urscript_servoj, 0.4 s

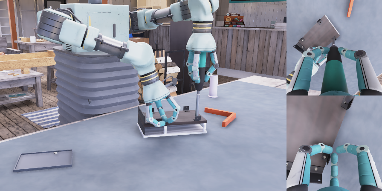R joints 91 21 -110 88 -114 59 -94, 591 -37 48, 26 26 -93, 85 -52 9, 11, tips 0 -14 132, 12 7 133, -12 7 133. L joints 101 9 -100 55 -113 110 66, 623 75 197, 0 2 -100, 55 84 2, 25, tips 0 19 146, 18 -12 146, -18 -11 145. Torso joints 301. Base. Camera 1268 -629 389, -78 57 -26, 59 81 1
servoj([1.5928, 0.3729, -1.9242, 1.5295, -1.9853, 1.0299, -1.6479]) # right
rq_move(235) # right
set_thumb([0.000, -0.014, 0.132]) # right
set_index([0.012, 0.007, 0.133]) # right
set_middle([-0.012, 0.007, 0.133]) # right
servoj([1.7599, 0.1575, -1.7383, 0.9532, -1.9778, 1.9158, 1.1496]) # left
rq_move(211) # left
set_thumb([0.000, 0.019, 0.146]) # left
set_index([0.018, -0.012, 0.146]) # left
set_middle([-0.018, -0.011, 0.145]) # left
set_torso([0.301])
set_base([0.000, 0.000, 0.0000])

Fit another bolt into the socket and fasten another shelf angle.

servoj([1.5807, 0.3677, -1.9315, 1.5251, -1.9985, 1.0232, -1.6371]) # right
rq_move(224) # right
set_thumb([0.000, -0.024, 0.139]) # right
set_index([0.011, 0.007, 0.133]) # right
servoj([1.7580, 0.1551, -1.7392, 0.9462, -1.9777, 1.9153, 1.1456]) # left
rq_move(238) # left
set_thumb([-0.002, -0.001, 0.136]) # left
set_index([-0.013, 0.004, 0.124]) # left
set_middle([0.015, 0.004, 0.122]) # left
set_base([0.000, 0.000, 0.0001])
